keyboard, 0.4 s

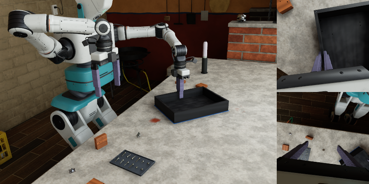R -151 413 1079, 0 100 0, 49 0 87, 128. L 203 606 1410, 1 100 0, 35 0 -94, 9. Base. Camera 637, -2 38 93, 100 5 0

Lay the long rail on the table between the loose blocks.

L> a17 r15 s1 q3 x9
